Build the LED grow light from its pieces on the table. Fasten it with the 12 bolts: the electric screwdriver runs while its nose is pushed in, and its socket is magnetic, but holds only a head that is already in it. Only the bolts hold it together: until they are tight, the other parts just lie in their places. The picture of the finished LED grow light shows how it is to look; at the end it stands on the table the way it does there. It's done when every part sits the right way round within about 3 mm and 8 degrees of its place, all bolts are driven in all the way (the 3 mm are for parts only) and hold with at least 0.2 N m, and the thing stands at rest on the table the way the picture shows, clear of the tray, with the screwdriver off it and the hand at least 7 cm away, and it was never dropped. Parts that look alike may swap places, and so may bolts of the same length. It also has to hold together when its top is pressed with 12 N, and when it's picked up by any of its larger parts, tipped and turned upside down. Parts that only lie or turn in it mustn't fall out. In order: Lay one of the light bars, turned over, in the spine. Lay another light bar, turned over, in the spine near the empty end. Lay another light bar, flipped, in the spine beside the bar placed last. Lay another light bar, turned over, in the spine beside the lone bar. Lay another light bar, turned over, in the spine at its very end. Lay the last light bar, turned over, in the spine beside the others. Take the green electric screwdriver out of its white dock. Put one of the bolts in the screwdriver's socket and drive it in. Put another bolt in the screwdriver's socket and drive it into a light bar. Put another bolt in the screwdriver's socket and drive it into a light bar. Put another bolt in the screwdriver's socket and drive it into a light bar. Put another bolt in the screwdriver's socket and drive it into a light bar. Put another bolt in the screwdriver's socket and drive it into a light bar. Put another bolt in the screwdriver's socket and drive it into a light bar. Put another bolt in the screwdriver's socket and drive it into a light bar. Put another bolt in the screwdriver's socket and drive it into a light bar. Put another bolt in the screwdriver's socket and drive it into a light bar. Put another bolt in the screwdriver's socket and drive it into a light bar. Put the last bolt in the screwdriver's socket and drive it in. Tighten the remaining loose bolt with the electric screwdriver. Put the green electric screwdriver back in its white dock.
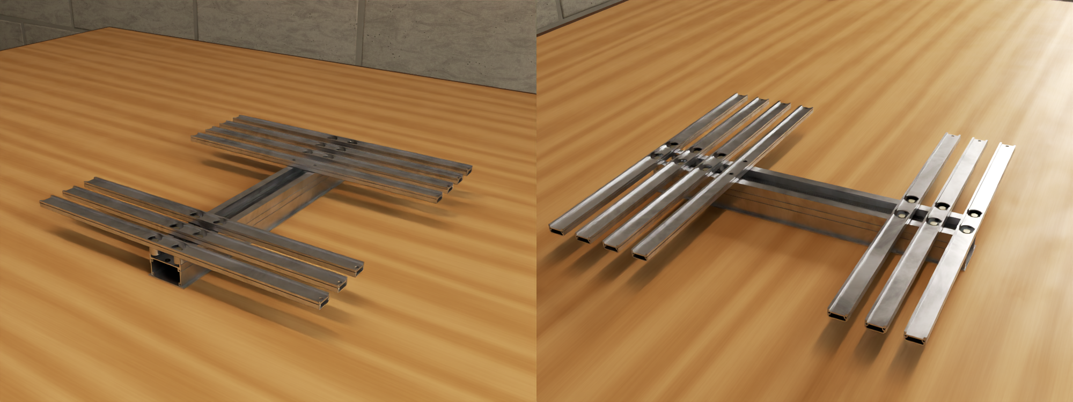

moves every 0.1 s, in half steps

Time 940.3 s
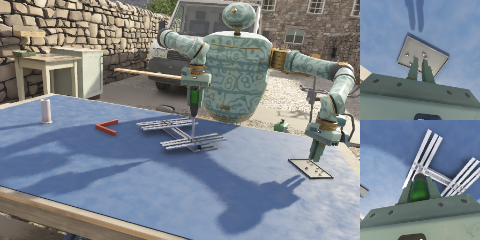C518 R521566509506600495406507532035e484505575 L638601478497600501458498591011e675524536

L528536494499496492500
L510534498499498496500
L503522501
L501508502
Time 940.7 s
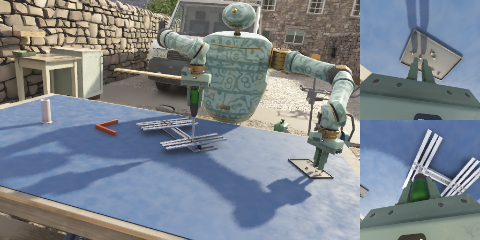C518 R521566509506600495406507532035e484505575 L641608477501600501455500589011e674527535

hold
hold
L500500500
hold
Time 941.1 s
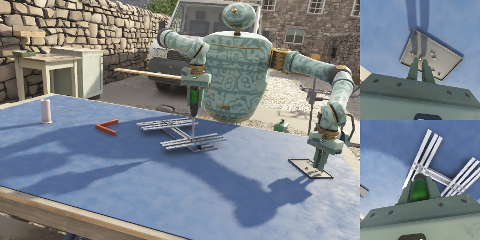C518 R521566509506600495406507532035e485505575 L641608477501600500455500590011e674527535

hold
hold
hold
hold
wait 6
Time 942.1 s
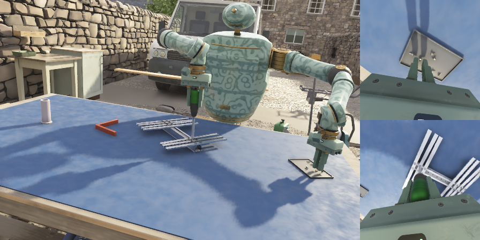C518 R521566509506600495406507532035e485505575 L641608477501600500455500590011e674527535

hold
hold
hold
hold
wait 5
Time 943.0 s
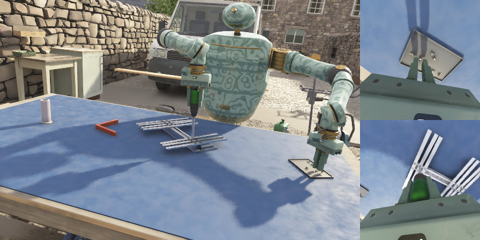C518 R521566509506600495406507532035e485505575 L641608477501600500455500590011e674527535

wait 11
R500498500
R500504500
R500508500501500502500 L501500502
R500506500 L501504502
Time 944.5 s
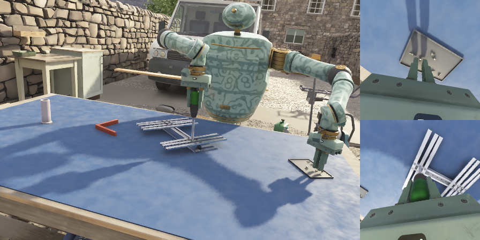C518 R521567509506600495406507532035e485506575 L641608477501600500455500590011e674527535

R502502499 L501508502
R503500501 L499508503
R503500501501500502500 L498506501
L500504500
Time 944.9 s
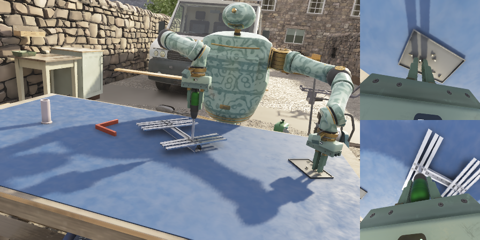C518 R521568509505600495405506532035e486506574 L641610477501600500455500590011e673528535

R502498499
R502498499 L501500502
R502500499501500502500 L501500502500498500503
hold
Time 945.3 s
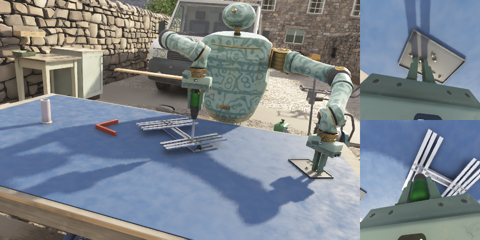C518 R521569508504600496405505532035e487506574 L641611477501600500455500589014e673528535

L501498502500500500493
R502498499
R504498499501500502500
R504498500
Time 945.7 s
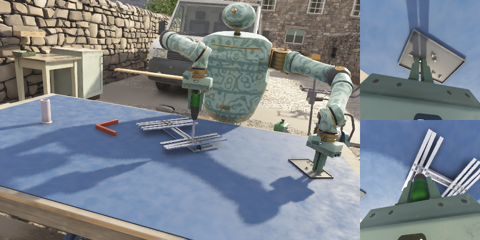C518 R522569508503600497405504532035e488507573 L641611477501600500455500589006e673528535

R501498504503500501500 L500500500
hold
R496498501
R497498499
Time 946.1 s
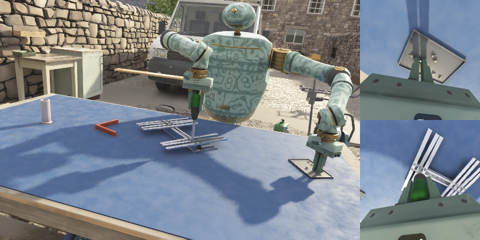C518 R522569508503600498405503532035e489507573 L641611477501600501455500589007e673528535

R500498496501500502500
R503498497
R504498499501500502500
hold
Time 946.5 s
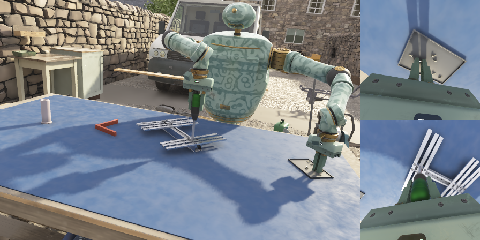C518 R522569507502600499405502532035e491507572 L641611477501600501455500589007e673528535

hold
hold
hold
hold
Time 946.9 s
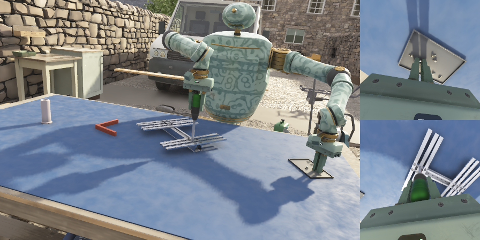C518 R522569507502600499405502532035e491507572 L641611477501600500455500589007e673528535

hold
hold
hold
hold
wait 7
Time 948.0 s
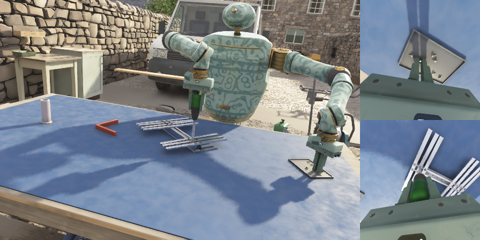C518 R522569507502600499405502532035e491507572 L641611477501600500455500589007e673528535

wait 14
R501500502 L501496502
R501504502 L500492500
R500506500500500500500 L500488500
R500510500 L498486501500504500500
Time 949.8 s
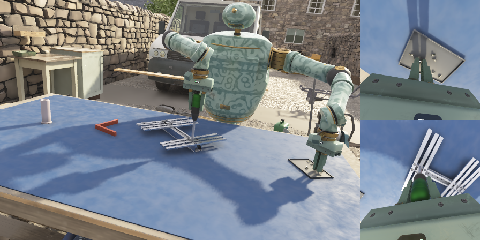C518 R522570507501600499405502532035e491507572 L641610477501600500455500589007e673528535

L498488501500514500500
L496492501500526500500
L494498502500542500500e496490495
R500506500 L494500500500552500500
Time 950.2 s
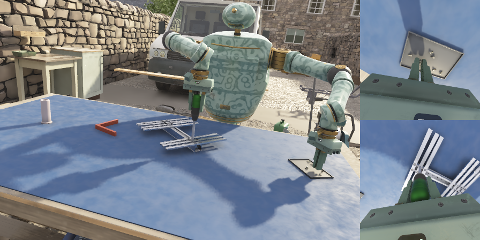C518 R522570507501600499405502532035e491507572 L641608477501600500468500595007e673526535

L496500500500544500500
L498504501500528500500
L498510501500514500500
L500512500
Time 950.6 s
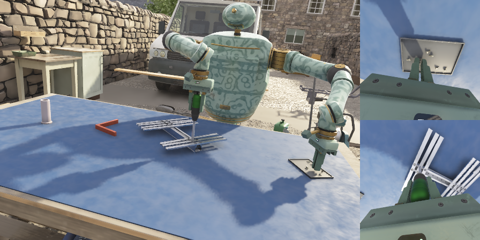C518 R522570507501600499405501532035e491507572 L640609477501600500496500600007e672526534

R500506500 L500510500
L498506501500500500500
hold
R500506500 L500498500500500500507
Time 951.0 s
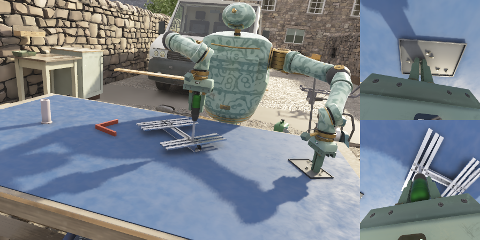C518 R522570507501600500405501532035e491507572 L640611477501600500497500600007e672527534

hold
R500506500
hold
hold
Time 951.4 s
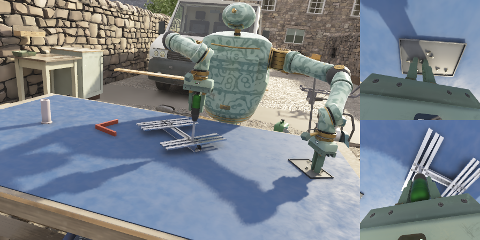C518 R522571507501600500405501532035e491507572 L640611477501600500497500600014e672527534

R500506500 L503500501
L504498500
R501506502 L509498501
L511500500
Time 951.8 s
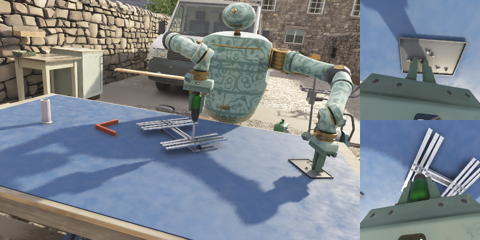C518 R522571507501600499405501532035e491508572 L641611477501600500497500600014e672527534

L509502501
R500506500 L506502500
hold
hold
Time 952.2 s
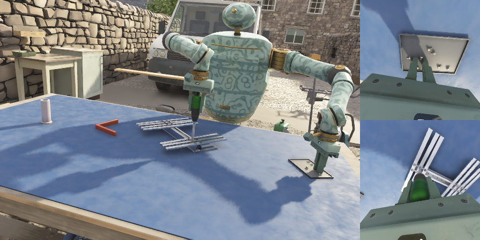C518 R522571507501600499405501532035e491508572 L642611477501600500497500600014e673527535

hold
hold
hold
hold
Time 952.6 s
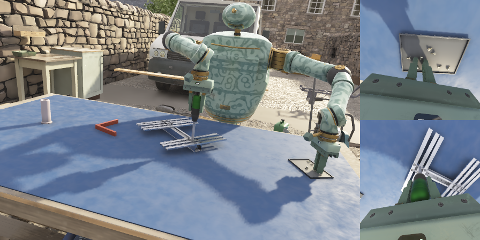C518 R522571507501600499405501532035e491508572 L642611477501600500497500600014e673527535

hold
hold
hold
hold
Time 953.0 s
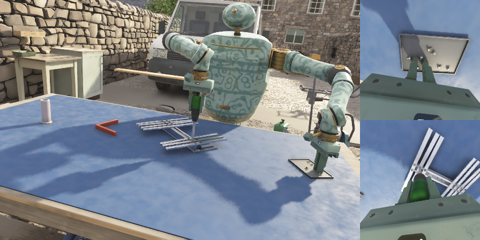C518 R522571507501600499405501532035e491508572 L642611477501600500497500600014e673527535

hold
hold
hold
hold
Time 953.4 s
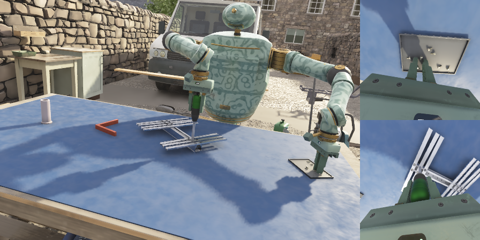C518 R522571507501600499405501532035e491508572 L642611477501600500497500600014e673527535

hold
hold
hold
hold
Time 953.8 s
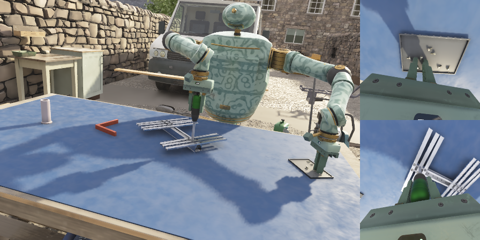C518 R522571507501600499405501532035e491508572 L642611477501600500497500600014e673527535

hold
hold
hold
hold
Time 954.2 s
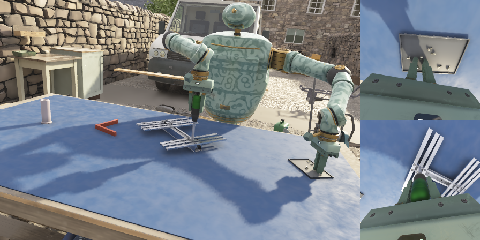C518 R522571507501600499405501532035e491508572 L642611477501600500497500600014e673527535

hold
hold
hold
hold
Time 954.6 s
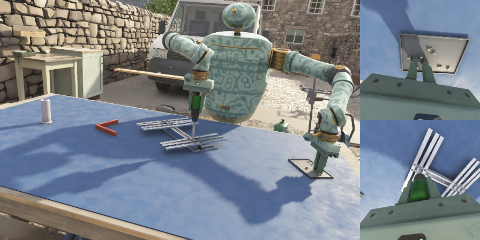C518 R522571507501600499405501532035e491508572 L642611477501600500497500600014e673527535

hold
hold
hold
hold
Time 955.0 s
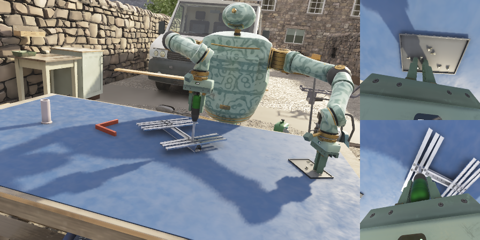C518 R522571507501600499405501532035e491508572 L642611477501600500497500600014e673527535

hold
hold
hold
hold
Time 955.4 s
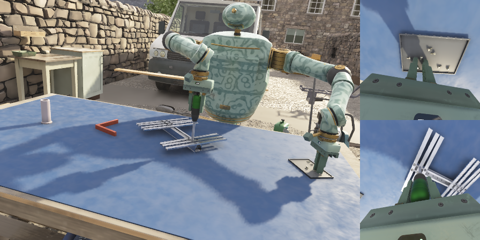C518 R522571507501600499405501532035e491508572 L642611477501600500497500600014e673527535

hold
hold
hold
hold
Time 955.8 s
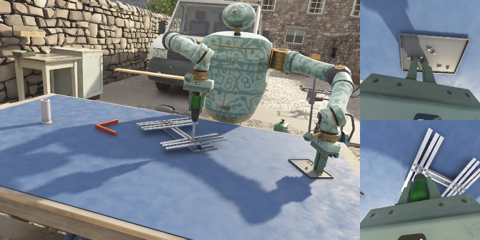C518 R522571507501600499405501532035e491508572 L642611477501600500497500600014e673527535

hold
hold
hold
hold
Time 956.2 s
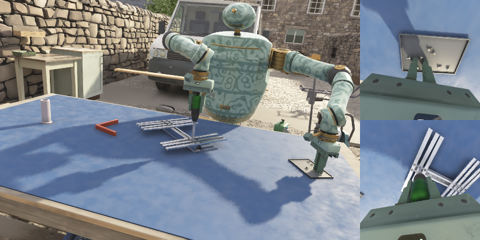C518 R522571507501600499405501532035e491508572 L642611477501600500497500600014e673527535

hold
hold
hold
hold
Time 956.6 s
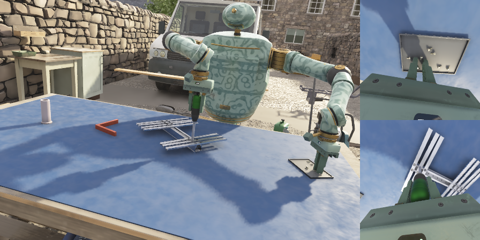C518 R522571507501600499405501532035e491508572 L642611477501600500497500600014e673527535

L499498503500498500500
L499498503500496500495
L500500500500496500500
L500500500
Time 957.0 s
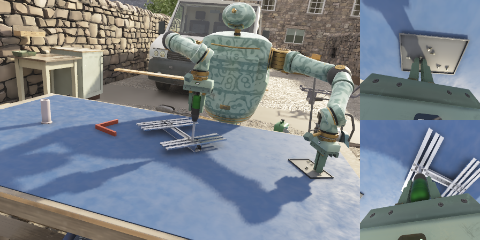C518 R522571507501600499405501532035e491508572 L642611477501600500495500600007e673527535

hold
hold
hold
hold
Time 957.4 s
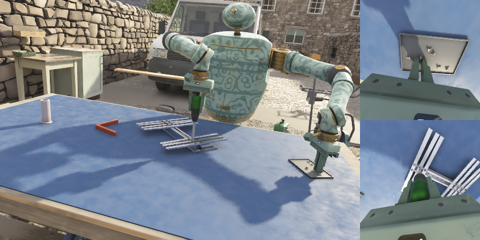C518 R522571507501600499405501532035e491508572 L642611477501600500494500600007e673527535

L500500500500500500493
hold
hold
hold
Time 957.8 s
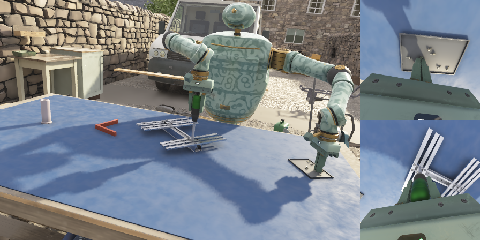C518 R522571507501600499405501532035e491508572 L642611477501600500494500600002e673527535

hold
L498494501
L498488501
L498470501
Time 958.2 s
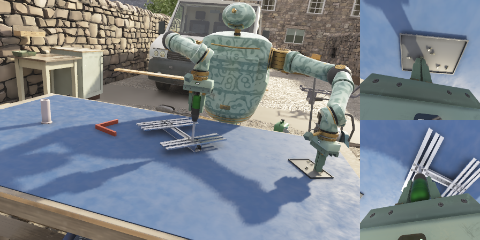C518 R522571507501600499405501532035e491508572 L642610477501600500494500600002e673526535

L497450503
L479442506500500506500
L451444512501502515500
L422462520504502522500
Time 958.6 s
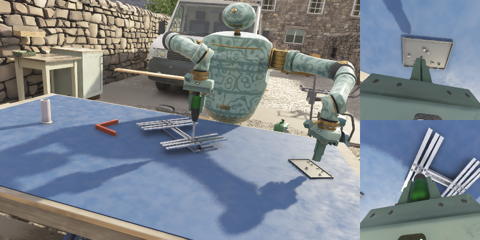C518 R522571507501600499405501532035e491508572 L637599479496600500495500600002e676522536

L400480524503504529500
L388496526502504532500
L382500528502504533500
L379502530503504535500
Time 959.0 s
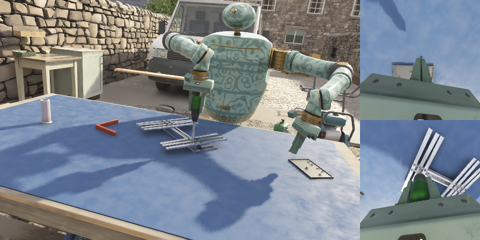C518 R522571507501600499405501532035e491508572 L614596484475597502498497600002e674524535

L380500529501504536500
L382498528500504534500
L380500527501502536500e472528489
L379500530501502536500
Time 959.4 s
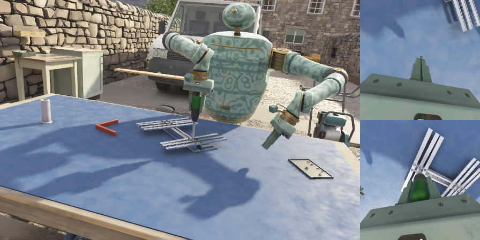C518 R522571507501600499405501532035e491508572 L589597490452587504502496600002e668530533

L380500529499504537500
L382498528498504535500
L382498528500502534500
L384498528500502534500
